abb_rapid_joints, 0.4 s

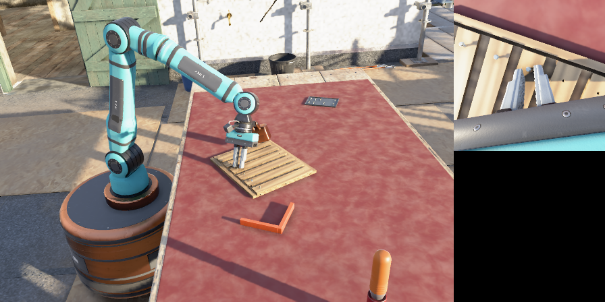R joints 26 9 110 -27 65 -74, 591 -361 31, -20 -37 -91, -87 49 0, 15. Base. Camera 610 -1668 832, -4 87 -49, 100 0 -8
MoveAbsJ [26.1,8.9,109.8,-26.7,65.2,-74.0], vmax, fine, tool0;
g_MoveTo 15.2;
Set_base [0.0,0.0,0.0];

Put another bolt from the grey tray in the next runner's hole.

MoveAbsJ [25.5,8.0,107.8,-26.0,68.1,-74.9], vmax, fine, tool0;
Set_base [-0.1,0.1,0.0];
